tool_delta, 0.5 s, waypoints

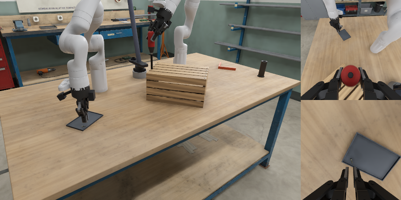R -283 476 806, 0 100 0, -4 0 100, 11. L 8 196 1149, -51 80 -32, -53 0 85, 37. Camera 534, 0 44 90, 100 0 0

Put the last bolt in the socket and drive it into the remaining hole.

R500500500 L493499504501498501490
